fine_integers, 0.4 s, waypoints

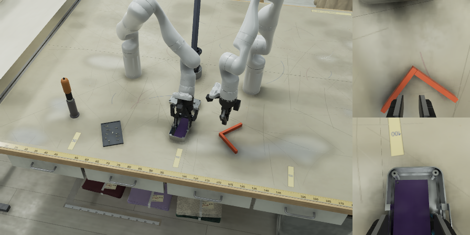R 419 27 48, 43 -2 -90, -13 -99 -4, 58. L 432 225 131, 0 0 -100, -98 20 0, 20. Camera 1592 259 1328, -68 -15 -72, -21 98 -1
41934,2679,4805,-30514,2153,-6850,5790,43201,22472,13122,19893,-24283,-11,1993

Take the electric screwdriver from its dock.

42811,702,10273,-29737,4037,-6642,5788,43193,22452,13118,19950,-24310,155,1993
